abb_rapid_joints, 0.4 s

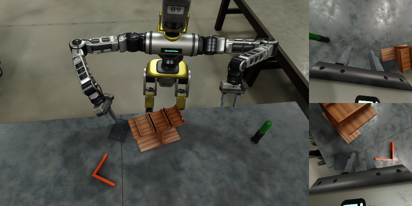R joints 97 77 -102 105 -68 55 -67, 460 -288 959, 29 50 -81, 96 -13 26, 26. L joints 134 74 -115 127 -90 81 52, 408 290 1064, 42 0 -91, 0 -100 0, 50. Torso joints 396. Base. Camera 1067 -77 1880, -62 0 -78, -4 100 3
T_ROB_R: MoveAbsJ [97.2,76.9,-102.3,104.6,-67.5,55.4,-67.3], vmax, fine, tool0;
T_ROB_R: g_MoveTo 25.9;
T_ROB_L: MoveAbsJ [133.6,73.9,-115.3,127.1,-90.5,81.1,52.0], vmax, fine, tool0;
T_ROB_L: g_MoveTo 49.9;
Set_torso [396.3];
Set_base [0.0,0.0,0.0];

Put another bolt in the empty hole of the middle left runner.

T_ROB_R: MoveAbsJ [75.9,73.4,-101.2,92.5,-39.9,42.3,-94.3], vmax, fine, tool0;
T_ROB_L: MoveAbsJ [133.5,74.0,-115.3,127.2,-90.6,81.0,52.1], vmax, fine, tool0;
Set_base [-0.1,-0.1,0.0];
